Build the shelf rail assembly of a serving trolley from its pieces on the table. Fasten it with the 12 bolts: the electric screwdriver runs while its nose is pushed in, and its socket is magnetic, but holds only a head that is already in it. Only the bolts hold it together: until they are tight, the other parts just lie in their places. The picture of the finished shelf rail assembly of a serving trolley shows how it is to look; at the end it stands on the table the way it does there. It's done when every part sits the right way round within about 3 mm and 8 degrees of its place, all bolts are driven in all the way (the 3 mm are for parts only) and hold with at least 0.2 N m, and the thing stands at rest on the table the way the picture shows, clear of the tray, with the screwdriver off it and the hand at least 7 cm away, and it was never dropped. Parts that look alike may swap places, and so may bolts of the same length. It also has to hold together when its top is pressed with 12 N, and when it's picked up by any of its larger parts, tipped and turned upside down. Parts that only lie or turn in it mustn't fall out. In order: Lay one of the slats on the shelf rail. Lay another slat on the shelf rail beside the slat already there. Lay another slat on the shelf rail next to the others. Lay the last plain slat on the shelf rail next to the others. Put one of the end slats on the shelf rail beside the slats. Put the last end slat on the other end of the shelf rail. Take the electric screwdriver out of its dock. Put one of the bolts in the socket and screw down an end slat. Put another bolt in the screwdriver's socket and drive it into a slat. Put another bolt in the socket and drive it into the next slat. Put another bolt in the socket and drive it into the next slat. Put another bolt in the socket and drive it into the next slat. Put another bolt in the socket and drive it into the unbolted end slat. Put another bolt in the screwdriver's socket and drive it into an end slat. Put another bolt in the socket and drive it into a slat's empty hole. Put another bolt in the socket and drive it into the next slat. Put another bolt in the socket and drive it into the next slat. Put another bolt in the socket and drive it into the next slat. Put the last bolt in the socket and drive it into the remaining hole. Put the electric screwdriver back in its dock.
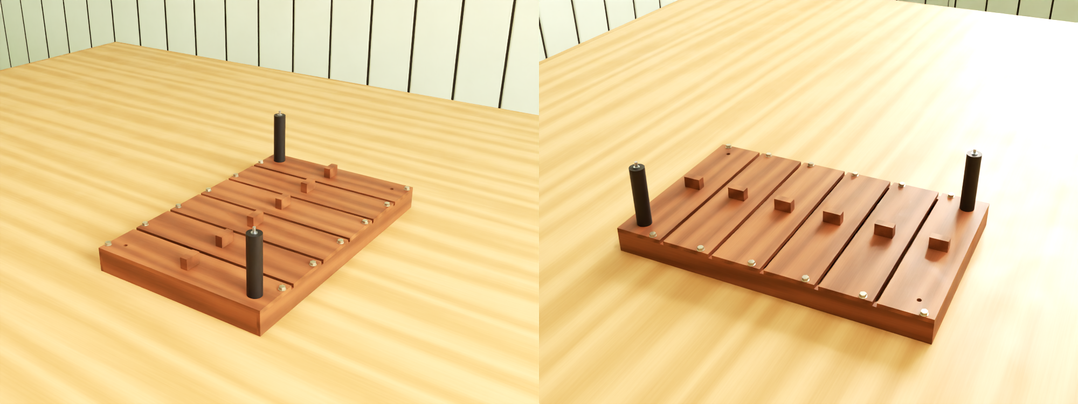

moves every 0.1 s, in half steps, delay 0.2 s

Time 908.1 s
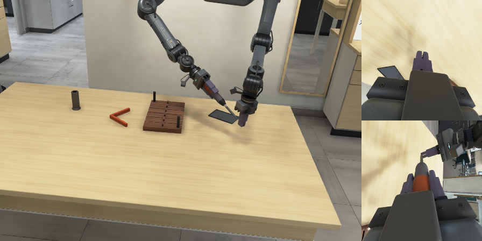C528 R553670635566549443515417446034e463588713 L583694606494599509416499446002e611618685

R509508487 L500498498
R503506494 L500498500
R502502498
R502500500
hold
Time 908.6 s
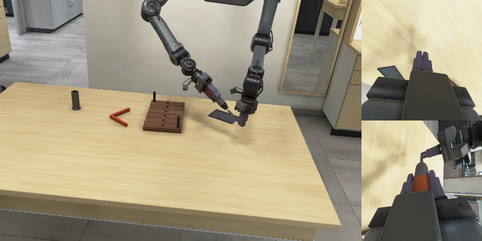C528 R556673631566549443515417446034e468589710 L583693606494599509416499446002e611618685

R504498500
R504500502
R509500507498504502500
R518498514496512504500
R524498519507526495500
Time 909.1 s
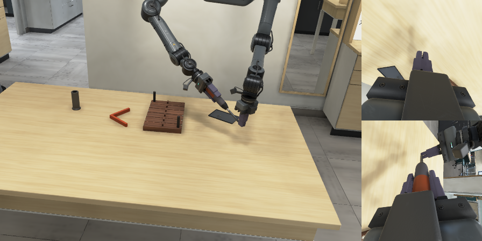C528 R556673632565549442515417446034e468590710 L584694605494599509416499446002e611618685

R529498521524542477500
R526498519530550462500
R524500515531550454500e519544538
R515498510533548452500
R508498503534540448500
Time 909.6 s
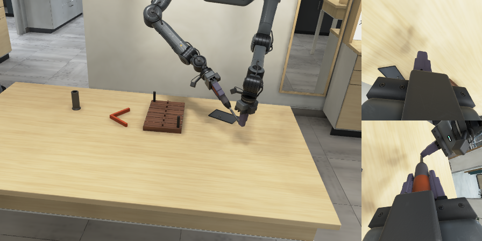C528 R563673637550551430480428434034e470598717 L584694606494599509416500447000e611618685

R502498498534536446500
R500500498534536446500
R502500500532536444500
R502500500532536446500e511522529
R498496498524526461500 L500502500
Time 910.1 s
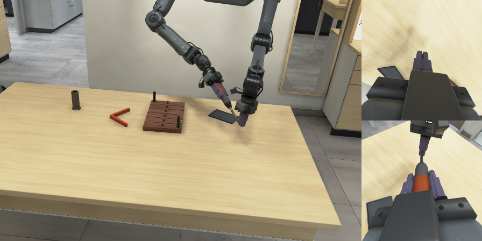C528 R564673637546551428428475436034e473607727 L583693606494599509416499446000e611618685

R500498498496496504500 L500500498
R500500500
hold
hold
hold
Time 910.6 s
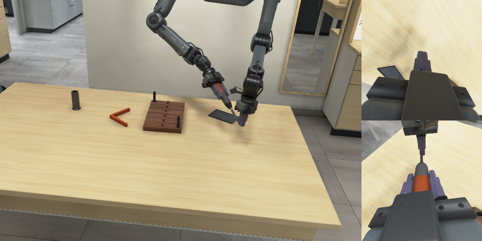C528 R564673637547551428420491441034e475609730 L583693605494599509416499446000e610618685

hold
hold
L500498500500500500514
L500498500500500500512
hold
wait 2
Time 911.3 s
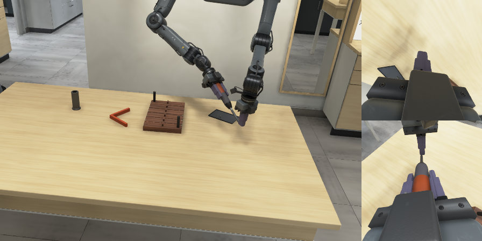C528 R564673637547551428420491441034e475609730 L583693606494599509416499446000e611618685

hold
hold
hold
hold
R498496502
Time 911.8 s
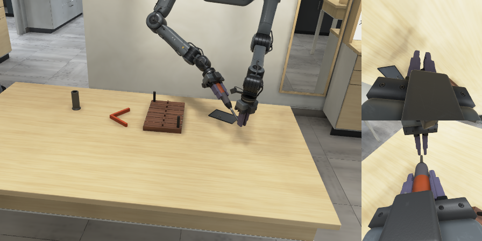C528 R564673637547551428420491441034e475609730 L583693606494599509416499446012e610618685

R498494504
R495492509
R491488513
R490486515
R490486515
R493488511
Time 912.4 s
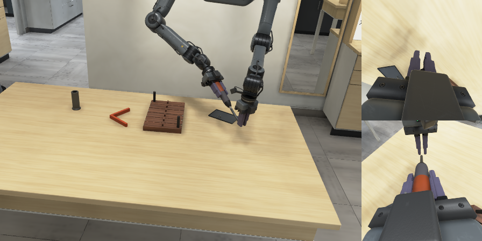C528 R563671639547551428420491441034e472609731 L583693606494599509416499446012e610618685

R495492507
R496496502
hold
hold
hold
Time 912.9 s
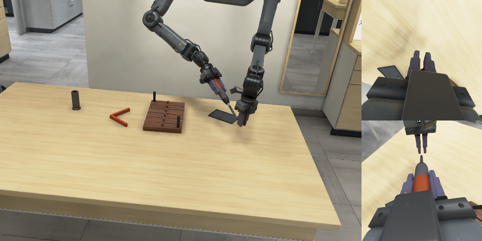C528 R561669642547551428420491441034e469608733 L583693606494599509416499446012e610618685

hold
hold
hold
hold
hold
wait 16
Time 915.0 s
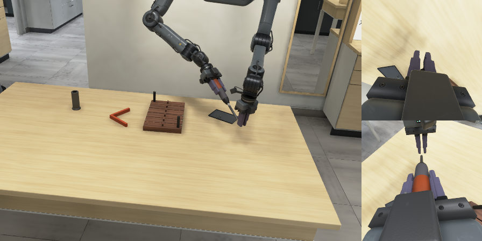C528 R561669642547551428420491441034e469608733 L583693606494599509416499446012e610618685

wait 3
L500500500500500500497
R493494505498498504500 L499502506498502500506
R486488514500494514500 L496502519494506501500
R469480526503484528500 L491502539488512501500
R454472538505476542500 L485502558482520502500
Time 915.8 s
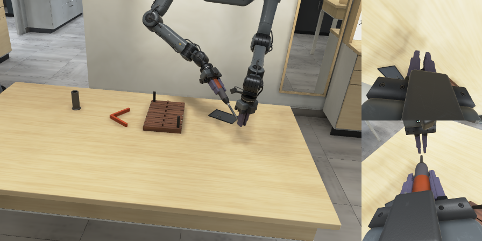C528 R561669642547552428420490441034e469608734 L583693606494599508415499447012e611618686

R443466545506466552500 L480506573476526501500
R441466549509456559500e444426466 L479508581472528499500
R437472548511448561500 L480512585472530499500
R433480544515446557500 L478514587471530497500
R433488544516442554500 L476520589471530495500
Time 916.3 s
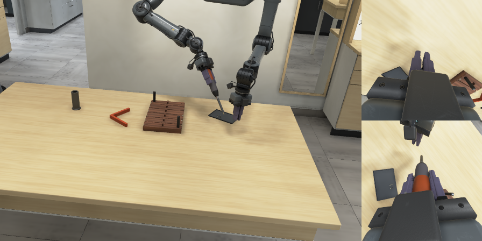C528 R548662653537574443449465421034e455594729 L579694623493599490407490466008e620625709

R436496542520440552500 L475528594471530495500
R438508539523438546500e513446440 L475534594471530493500
R438520537525436541500 L477542595471530491500
R440528535526438535500 L478546589475526491500
R449530532525446527500 L481546581477522491500
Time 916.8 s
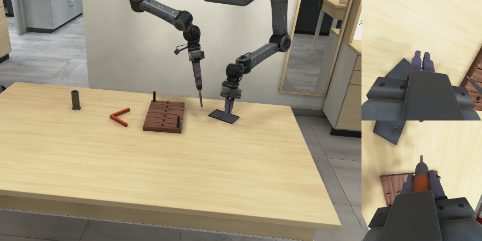C528 R531660665518595474518471406034e452577715 L572701648492593465401490497008e647623716

R463526525520460520500 L487534558481518492500
R476518515516474512500 L490520535487512495500
R489510505509486505500 L494512517
R494502501
hold
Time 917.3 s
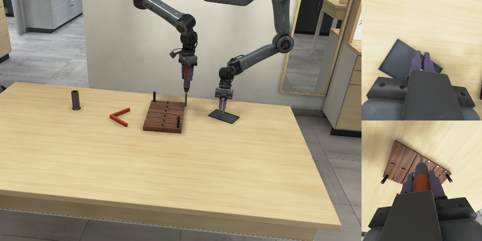C528 R518667673501600499561499421034e458573707 L568711667490585449402499517008e647623713

R500498500 L500500500500500498500
hold
hold
hold
hold
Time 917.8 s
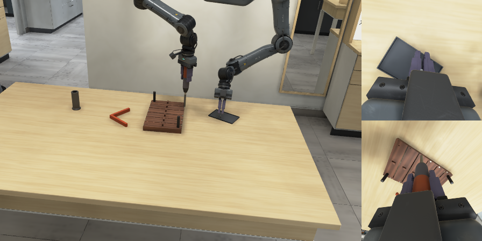C528 R518668673501600500563500422034e458573707 L568712667491585449402500518008e646623713

hold
hold
hold
hold
hold
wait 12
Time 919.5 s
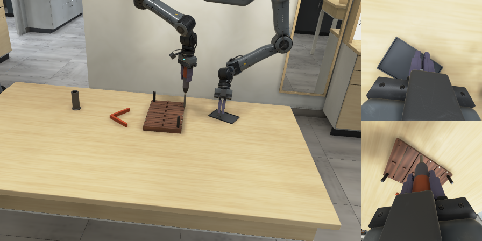C528 R518668673501600500563500422034e458573707 L568712667491585449402500518008e646623713

hold
hold
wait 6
R498500500
R498502498
R496506496
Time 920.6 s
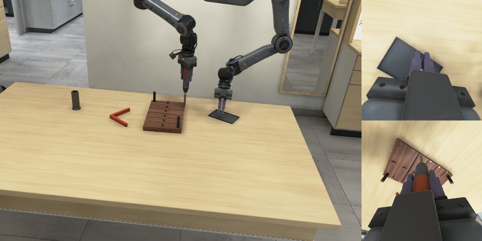C528 R518668673501600500563500422034e458573707 L568712667491585449402500518008e646623713

R494510497
R494512499
R496512498
R498510498
R500506498
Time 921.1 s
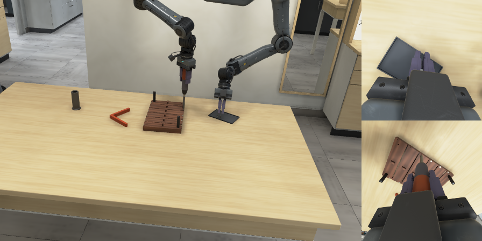C528 R516671673501600500563500422034e458574707 L568712667491585449402500518008e646623713

R500502500
R500500500
hold
hold
hold
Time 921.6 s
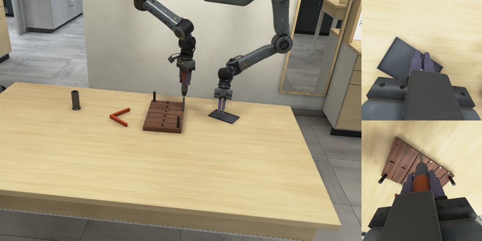C528 R516672672501600500563500422034e458575707 L568712667491585449402500518008e646623713

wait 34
R500500498 L500504500
R500500496502500500500 L500510500500502500500
R499500494504500500500 L502516500
R499500492506500499500 L502518502500502500500
R499502492506500499500 L500518502500504502500
R499502494504500500500 L500518500
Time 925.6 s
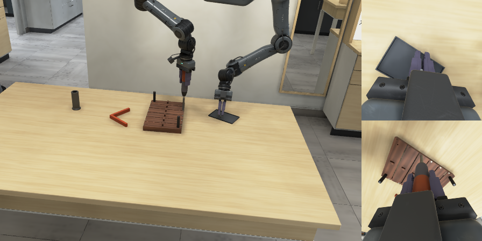C528 R516672671501600503563502422034e459575707 L568714667490585449402500519008e645623713

R501498492504500500500 L500512498
R499498492504500500500
R499498490504500500500
R499500490506500499500 L500500500500500500492
R499500492e512490484
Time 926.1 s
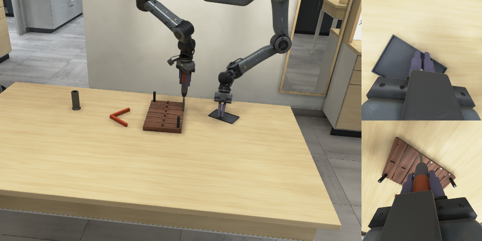C528 R516673670502600508563505422034e461575705 L568717667489585449402499520008e644623713

R499498492504500500500
R499498492504500500500e512486482 L500500500
R499500490504500500500
R501500492504500500500
R499500494
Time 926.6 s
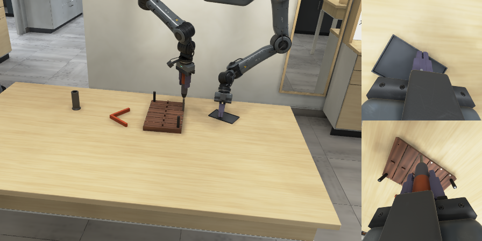C528 R516674667502599513563509423034e464572701 L568718667489585449402499520002e644623713

R500502498
R500502500496500500500
R500500504494500501500
R501500506494500501500
R501498508492500501500
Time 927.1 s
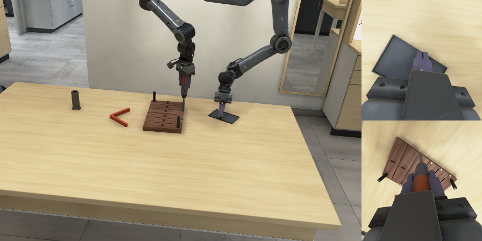C528 R516674667502599514563509423034e466573700 L568718668489585449402499520002e644623713

R501498508492500501500
R499498508492500499500
R499498508492500499500
R501498508492500501500
R503498508494500501500
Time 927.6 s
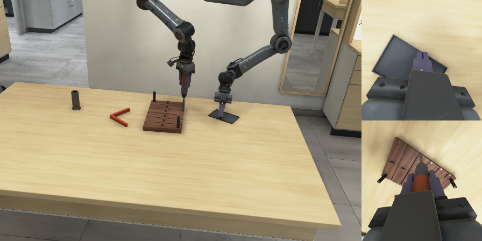C528 R516674670502600507563504422034e462573703 L568718667489585449402499520002e645623713

R501500508494500501500
R501500508494500501500
R501502508494500501500
R498504504
R498506502
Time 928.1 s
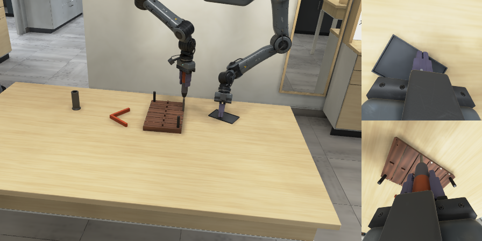C528 R516674672501600501563501422034e459573705 L568718667489585449402499520002e645623713

R498508500498500500500
hold
R498506500
R500506500
hold
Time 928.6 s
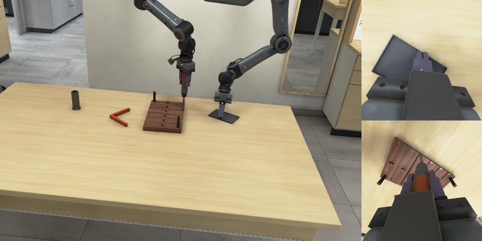C528 R516675673501600500563500422034e459574706 L568718667489585449402499520002e644623713

R500506500e504498496
hold
hold
R500506498
hold
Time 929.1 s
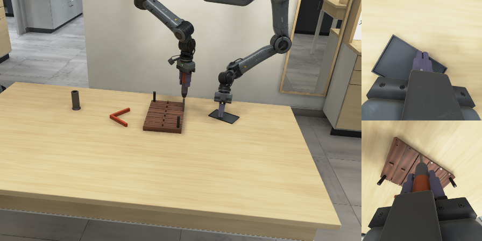C528 R516675673501600500563500422034e459573706 L568718667489585449402499520002e644623713

hold
hold
R500506500
hold
hold
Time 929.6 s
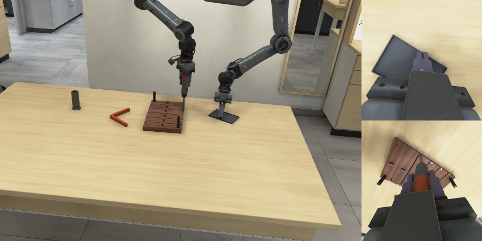C528 R516675673501600500563500422034e459573705 L568718667489585449402499520002e645623713

R500506498
hold
hold
hold
R500506498
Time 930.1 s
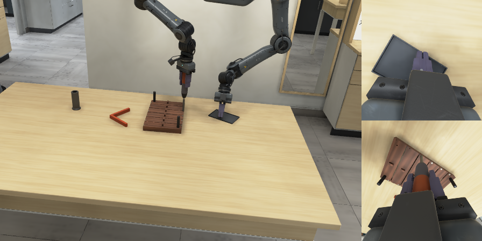C528 R516675673501600501563500422034e459573705 L568718667489585449402499520002e645623713

hold
hold
R500506500
hold
hold
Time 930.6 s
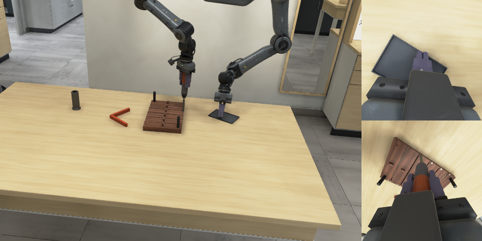C528 R516676673501600501563500422034e459573705 L568718667489585449402499520002e645623713

hold
hold
hold
hold
hold
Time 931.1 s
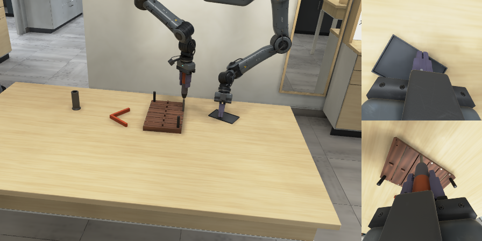C528 R516676673501600500563500422034e459573705 L568718667489585449402499520002e645623713

hold
hold
hold
hold
hold
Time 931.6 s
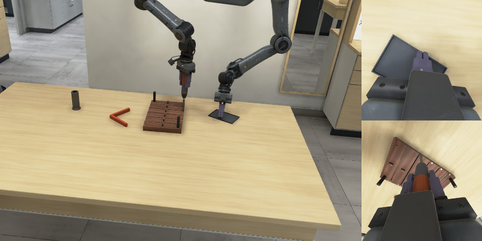C528 R516676673501600500563500422034e459573705 L568718667489585449402499520002e645623713

hold
hold
hold
hold
hold
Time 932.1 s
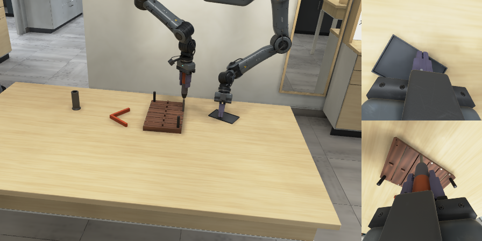C528 R516676673501600500563500422034e459573705 L568718667489585449402499520002e645623713

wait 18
L500498500
L500492500
R498502500 L504484496502498500500
R498500500498500498500 L506470483504494500500
R496498502496500496500 L510458467506490503500
R491498509491500495500 L514452446511484505500
R488498516485500492500 L520452429515478504500
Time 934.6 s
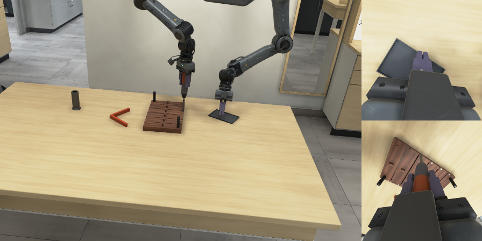C528 R516675673502600499563499423034e459573706 L568712665490586450402499517002e646623713

R482500522483500490500 L518460415517472506500
R481500524480500488500 L520470411519470506500
R479502531480500486500 L522474411519470504500
R480506533480502486500 L522476411516470502500
R480508533480500488500 L524480411516468502500
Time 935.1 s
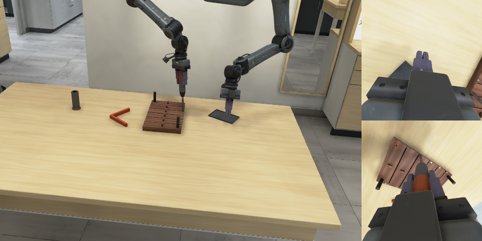C528 R512676678512598483562479424034e446573720 L574701643496593463401493492002e647623713

R481508528483500490500 L524482411516468502500
R486504520487500491500 L520482413516468500500
R491498513489500495500 L518480411514470498500
R496490504494500497500 L517480420512472499500
R502480498498504496500 L514482432510476499500
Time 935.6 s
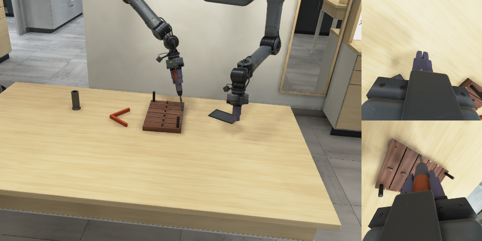C528 R508678686522592467558461429034e436574741 L580696619504598478408495462002e629625706

R515468490499514492500 L509488455508484499500
R530460482497524488500 L507494473504490498500
R549458474494540481500e507512491 L505498489
R566462464493554471500 L502498498500500500500
R581474454492560463500
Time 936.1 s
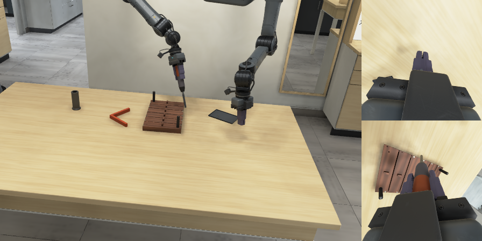C528 R512670683523589460544454423034e435573744 L583692605508599486416499447002e619622692

R587486452491562459500
R587492452491562455500e551570486
R585494450490560451500
R587498448492558449500
R590504445492556445500
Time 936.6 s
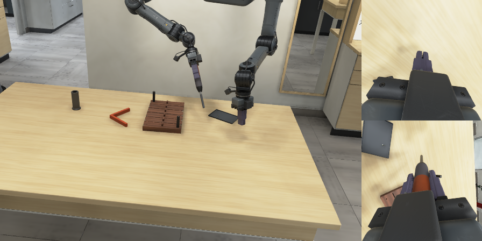C528 R535665670526576440476444420034e444587740 L583692605508599487415499447002e619622692

R590506441491554443500e593580487
R586508442491550443500
R574508445492542447500
R563508456493532455500
R545504469494522466500e560526497
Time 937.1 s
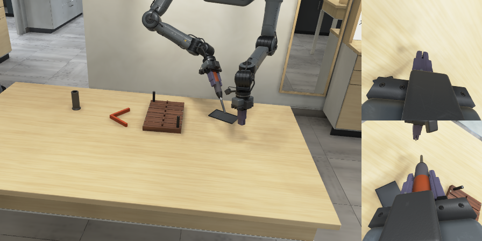C528 R559667654525557422418470452034e468609737 L583692605508599487415499447002e619622692

R526502481496512480500
R511500491497504492500
hold
R502498500
hold
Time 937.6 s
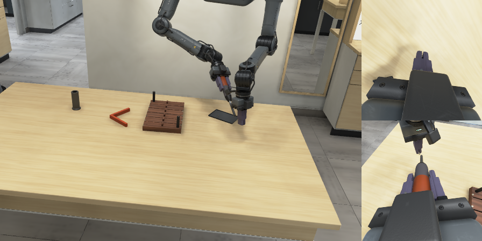C528 R567668648525549417407488465034e482616737 L583692605508599487415499447002e619621692

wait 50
R502500498
R503502494
R507504489
R510508485
R512512480
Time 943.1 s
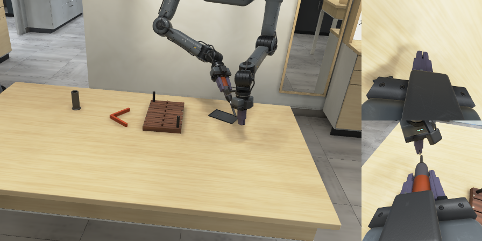C528 R568669647525549417407488465034e483616737 L583692605508599487415499447002e619621692

R512512480
R510508483
R507506489 L500498500
R505504493
L500500500
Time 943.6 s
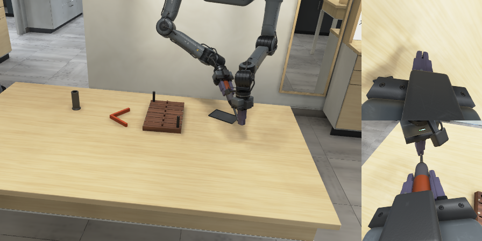C528 R571672642525549417407488465034e488617734 L583692605508599487415499447002e619621692

R500500498
hold
R498498496
R496498496
R489498493500496496500
R479498490503490494500
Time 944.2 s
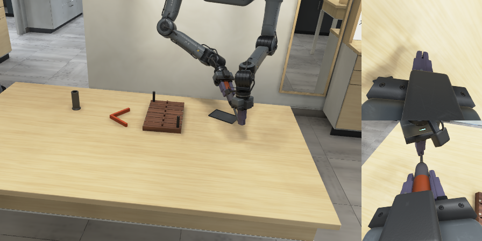C528 R572672642525549417407488465034e489617734 L583692605508599486415499447002e619621692

R472496487499478506500
R470496483489460527500e441460465
R472496481481448543500
R474496481473448547500
R482498488470452550500 L500498500502500500500
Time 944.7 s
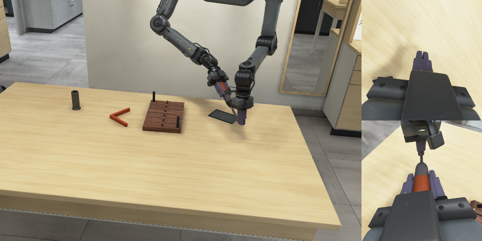C528 R566672640538550422417482448034e478611730 L583692605508599486415499447002e619622692

R493498495468458552500
R502500496464464555500e500470462
R502500498464464555500
R500498498466464552500
R498500498466464552500
